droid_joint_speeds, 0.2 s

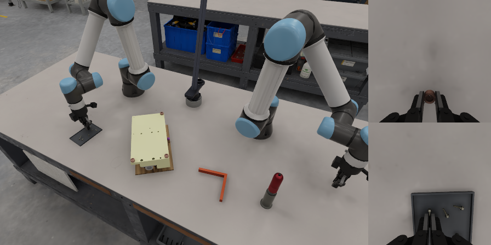R joints -20 8 135 143 90 -10, 474 -430 28, 0 0 -100, 18 98 0, 2. L joints -79 7 132 138 90 1, 271 797 51, 0 0 -100, 98 -18 0, 18. Camera 1020 485 911, -63 -35 -69, -46 89 -2

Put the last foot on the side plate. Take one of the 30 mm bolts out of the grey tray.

[0.00, 0.00, 0.00, 0.00, 0.00, 0.00, 1.00, 0.11, -0.60, 0.26, -0.33, -0.01, 0.00, 0.86]
